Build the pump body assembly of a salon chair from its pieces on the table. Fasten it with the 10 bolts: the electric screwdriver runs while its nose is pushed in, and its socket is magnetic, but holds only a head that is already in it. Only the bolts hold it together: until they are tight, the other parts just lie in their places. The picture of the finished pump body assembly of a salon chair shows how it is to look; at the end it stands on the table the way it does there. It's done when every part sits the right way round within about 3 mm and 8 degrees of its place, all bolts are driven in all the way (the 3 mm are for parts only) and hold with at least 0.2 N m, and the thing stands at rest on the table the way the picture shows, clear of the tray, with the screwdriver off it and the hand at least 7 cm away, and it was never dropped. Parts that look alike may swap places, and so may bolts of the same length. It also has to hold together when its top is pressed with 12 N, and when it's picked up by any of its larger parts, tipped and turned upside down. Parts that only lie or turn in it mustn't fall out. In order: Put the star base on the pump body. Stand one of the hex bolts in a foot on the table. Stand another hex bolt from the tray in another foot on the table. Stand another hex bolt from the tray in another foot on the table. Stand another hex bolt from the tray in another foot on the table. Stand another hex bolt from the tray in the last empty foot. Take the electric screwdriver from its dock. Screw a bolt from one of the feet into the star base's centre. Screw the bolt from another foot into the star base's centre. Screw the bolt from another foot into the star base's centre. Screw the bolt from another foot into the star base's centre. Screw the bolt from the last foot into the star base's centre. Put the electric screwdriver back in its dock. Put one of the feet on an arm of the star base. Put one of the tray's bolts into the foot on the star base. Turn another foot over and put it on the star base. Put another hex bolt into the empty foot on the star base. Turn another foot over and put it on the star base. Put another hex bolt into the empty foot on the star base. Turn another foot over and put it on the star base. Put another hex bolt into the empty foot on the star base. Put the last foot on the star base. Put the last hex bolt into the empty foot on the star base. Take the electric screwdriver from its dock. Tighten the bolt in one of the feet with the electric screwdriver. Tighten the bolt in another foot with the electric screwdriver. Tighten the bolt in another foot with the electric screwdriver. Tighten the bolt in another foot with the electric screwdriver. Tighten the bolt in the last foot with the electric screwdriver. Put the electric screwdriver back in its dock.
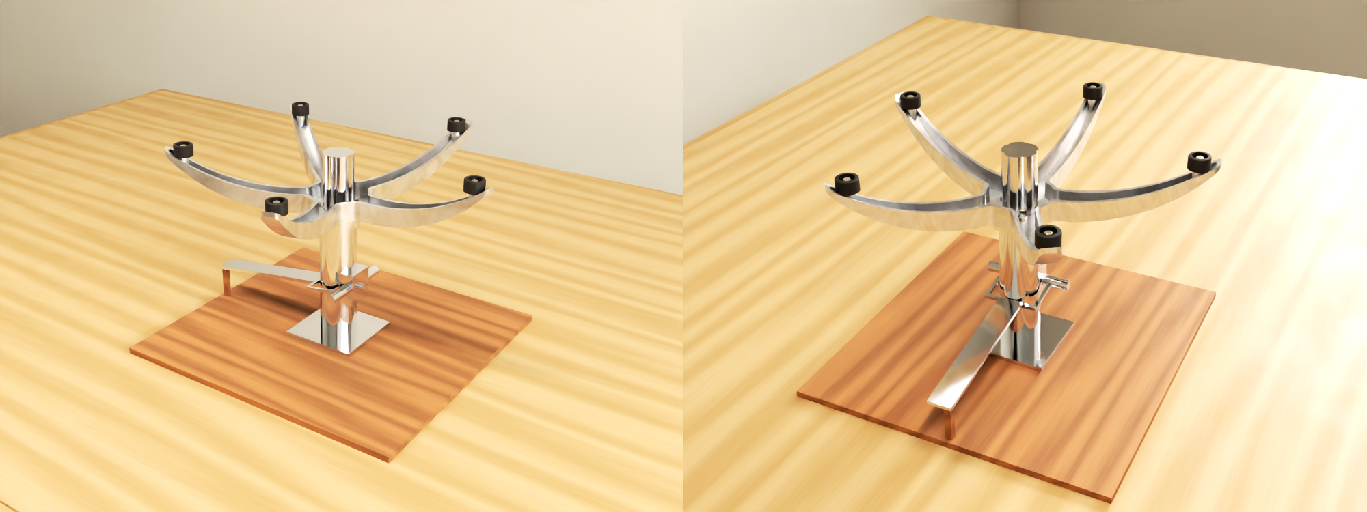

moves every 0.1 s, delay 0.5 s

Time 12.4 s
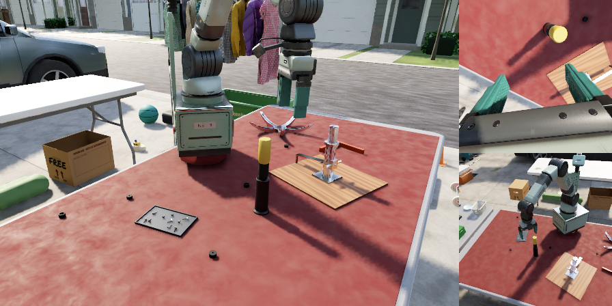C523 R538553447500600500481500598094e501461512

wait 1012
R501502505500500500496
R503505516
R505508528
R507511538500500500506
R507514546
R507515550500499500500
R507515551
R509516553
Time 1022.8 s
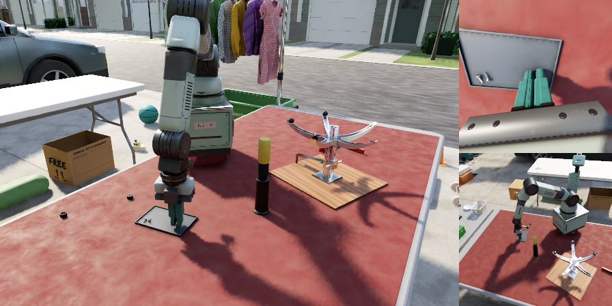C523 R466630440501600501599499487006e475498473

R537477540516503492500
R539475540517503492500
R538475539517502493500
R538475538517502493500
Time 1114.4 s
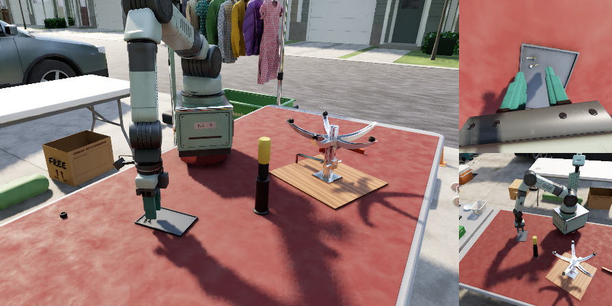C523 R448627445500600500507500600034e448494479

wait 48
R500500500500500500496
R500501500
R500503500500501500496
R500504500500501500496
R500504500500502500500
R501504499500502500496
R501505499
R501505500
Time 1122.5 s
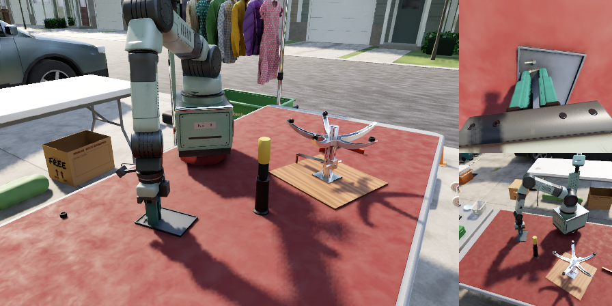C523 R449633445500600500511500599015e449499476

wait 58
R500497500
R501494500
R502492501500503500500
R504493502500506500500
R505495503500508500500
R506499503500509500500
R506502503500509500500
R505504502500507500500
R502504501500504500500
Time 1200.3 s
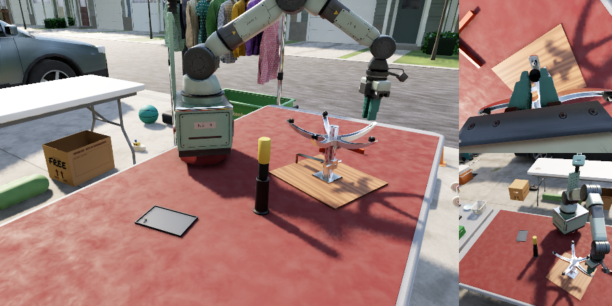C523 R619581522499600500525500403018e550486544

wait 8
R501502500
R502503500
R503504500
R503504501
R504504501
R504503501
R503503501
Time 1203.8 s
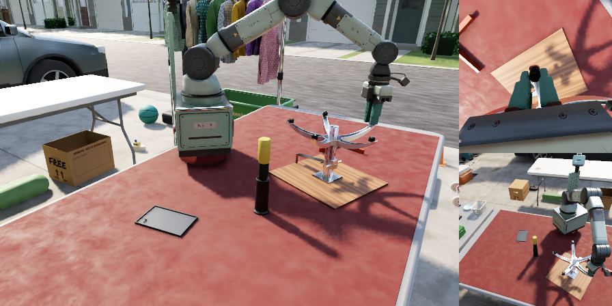C523 R622584523499600500525500403018e552490543

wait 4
R500501500
R500502500
R500503500
R500503500
hold
R500500500
hold
hold
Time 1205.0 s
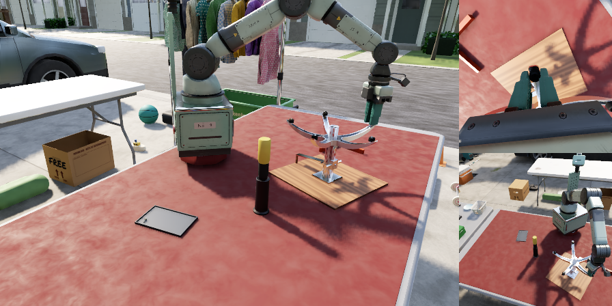C523 R622585523499600500525500403018e552490543

hold
hold
hold
hold
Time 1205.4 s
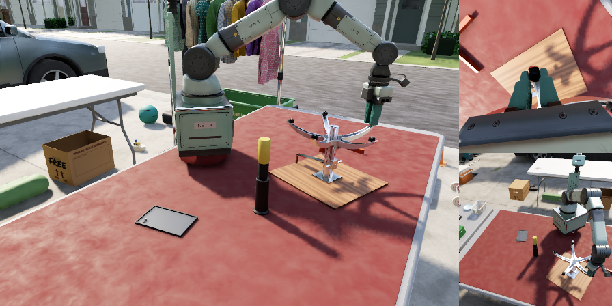C523 R622585523499600500525500403018e552490543

R500500500500500500514
R500500500500500500508
hold
hold
R500500500500500500496
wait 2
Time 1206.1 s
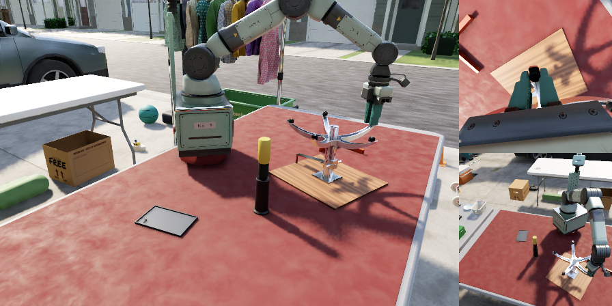C523 R622585523499600500525500403023e552490543

hold
hold
hold
hold
R500500500500500500503
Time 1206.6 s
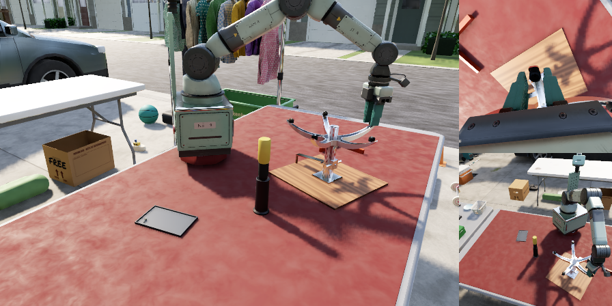C523 R622585523499600500525500403028e552490543

hold
R500500500500500500496
hold
hold
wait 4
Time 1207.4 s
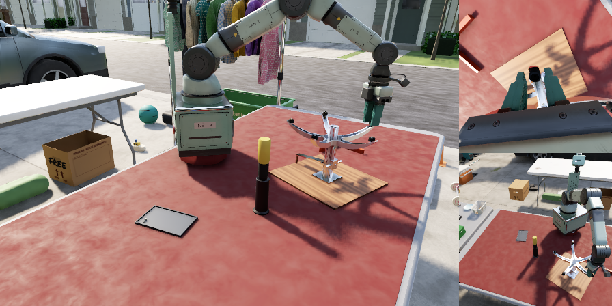C523 R622585523499600500525500403031e552490543

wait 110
R500499500
R500494500
R499490499
R495486498500499500500
R488485495499498500507
R478486491498497499500
R468488487498495499500
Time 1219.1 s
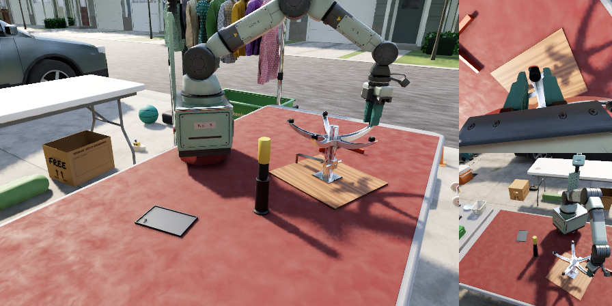C523 R622585523499600500525500403027e552490543

R459488483498493499500
R452487480497492499500
R449488478496492499500
R449488478496492499500
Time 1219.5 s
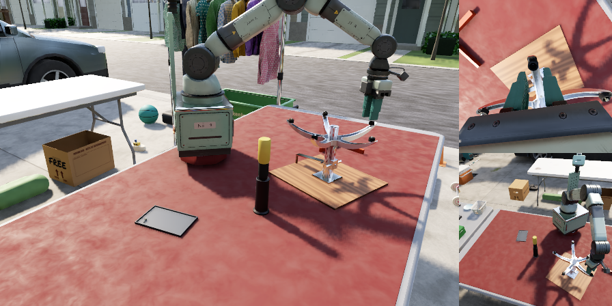C523 R619579521500600499527499404027e550486543

R450488478496492500500
R451489479496492500500
R450490478496492500500e465479494
R451492479496491501500
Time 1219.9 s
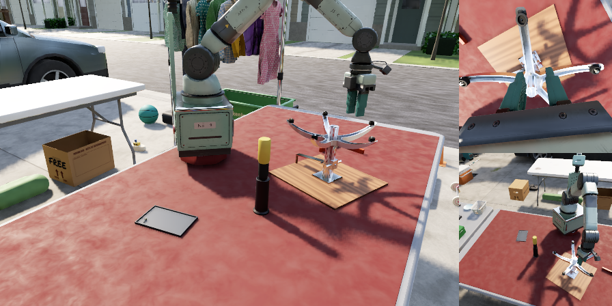C523 R601574514502600495536494407034e538473543

R450492479496491501500
R452493480496491502500
R450494478496491502500
R449495478496491502500
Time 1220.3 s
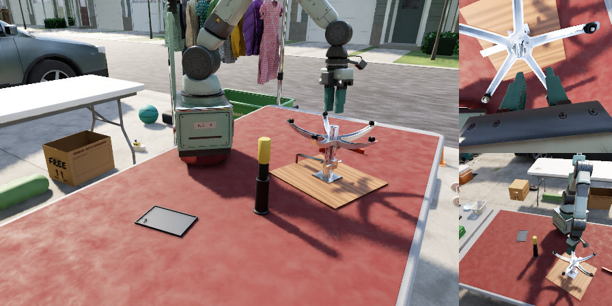C523 R581569504504599489547489412034e524462542

R447495477496491502500
R448496479496491503500
R448499479496491503500
R447502479496491503500
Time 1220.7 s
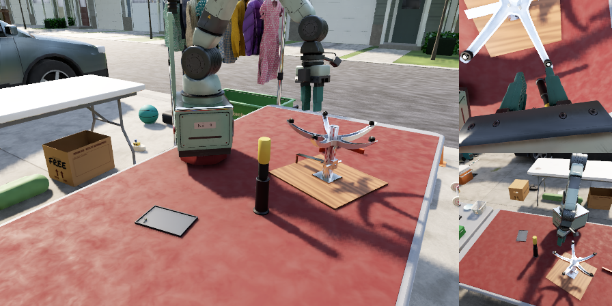C523 R561566495505599484558485420034e510455540

R448505477496491504500
R449507477496491504500
R450509478496491504500
R452511480496491504500
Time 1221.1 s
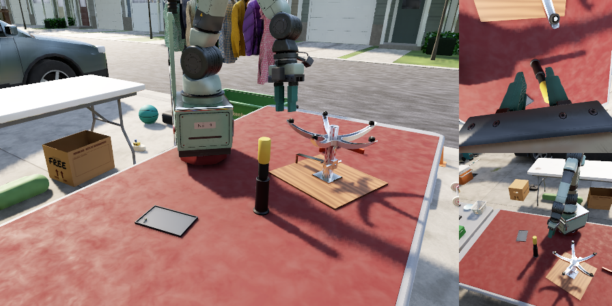C523 R539565486504598479569482429034e498451541

R450515479497491505500
R451518480497491505500
R452520479497491504500
R453522479497491504500
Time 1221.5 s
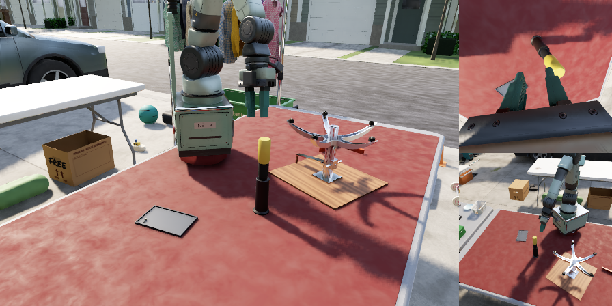C523 R518567476503597474578482440034e490449540

R454524478497491505500
R456526479496492505500
R454528480497492505500
R455530482497492505500
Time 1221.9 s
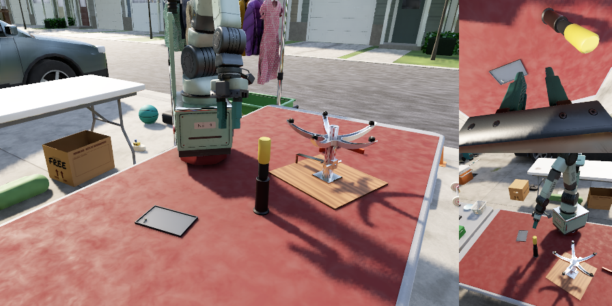C523 R498573468501595470586484452034e488450533

R457531482497493505500
R459533483497493504500e479526462
R459535483497493504500
R462535485498494505500
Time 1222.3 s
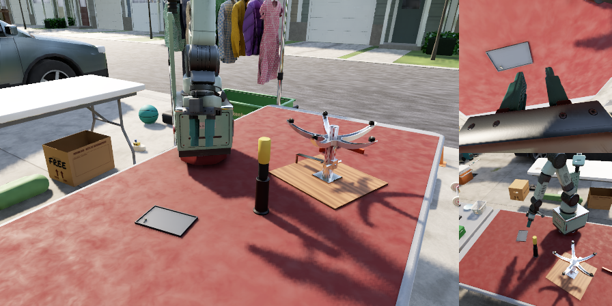C523 R479584459499594466592488463034e482455518

R462537485498494505500
R466538486498495504500
R472539489498496504500e482537471
R480535493498497503500
